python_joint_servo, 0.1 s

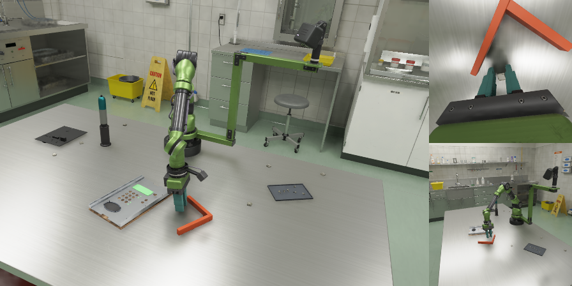R joints -29 37 -7 101 2 48 80, 395 198 16, -2 10 -99, 98 18 0, 24. Camera 1200 601 703, -84 -31 -44, -38 92 7
arm.servo_j([-0.505, 0.651, -0.116, 1.766, 0.043, 0.837, 1.388])
arm.gripper.move(0.024)

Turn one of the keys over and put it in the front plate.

arm.servo_j([-0.568, 0.651, -0.162, 1.754, -0.014, 0.862, 1.447])
